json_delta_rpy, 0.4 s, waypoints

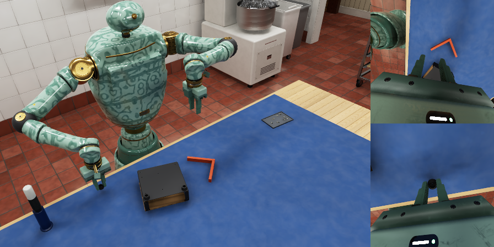R 386 -366 40, 0 0 -100, 1 -100 0, 21. L 453 101 267, 0 0 -100, 100 1 0, 36. Base. Camera 1364 -574 1008, -67 46 -59, 59 81 -5

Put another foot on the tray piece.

{"right": {"position": {"x": 26.5, "y": 58.7, "z": 52.8}, "rotation": {"roll": 0.6, "pitch": -0.1, "yaw": 0.1}, "grip": 0.00}, "left": {"position": {"x": 0.3, "y": 0.3, "z": -0.2}, "rotation": {"roll": -0.7, "pitch": 0.1, "yaw": 0.0}}, "base": {"forward": 0.0, "left": -0.6, "turn_left": 0.0}}
